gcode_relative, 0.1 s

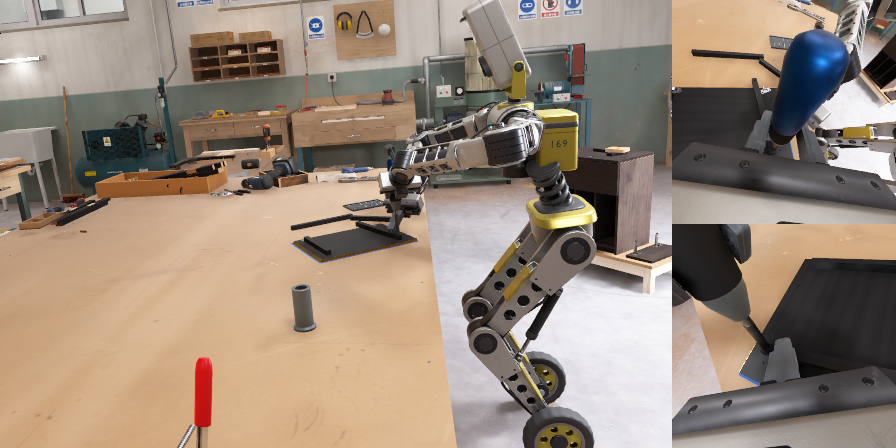R 418 140 37, 36 74 -57, 90 -44 0, 0. L 402 163 146, 19 -82 -54, -97 -23 2, 34. Base. Camera 317 1846 521, 15 -95 -26, -99 -13 -8

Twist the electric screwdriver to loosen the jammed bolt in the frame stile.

T2 G91 G1 X0.0 Y0.0 Z0.0 A0.0 B0.0 C0.0 S23.5
